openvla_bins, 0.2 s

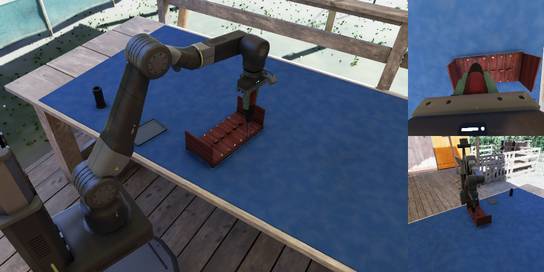R 170 -121 1263, 2 73 68, -71 49 -51, 34. Base. Camera 958, -2 -73 -68

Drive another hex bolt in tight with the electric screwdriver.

125 120 116 128 128 128 0 128 128 128
